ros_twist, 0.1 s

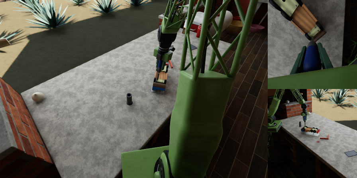R 655 -90 214, 0 0 -100, -80 -61 0, 33. Base. Head -8 48. Camera 18 184 739, 66 -9 -74, -14 -99 0

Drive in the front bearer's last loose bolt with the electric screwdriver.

twist: {linear: {x: 0.000, y: 0.000, z: -0.012}, angular: {x: 0.00, y: 0.00, z: 0.00}}
gripper: {position: 0.000}
cmd_vel: {linear: {x: 0.000, y: 0.000}, angular: {z: 0.00}}
head: {pan: 0.00, tilt: 0.00}
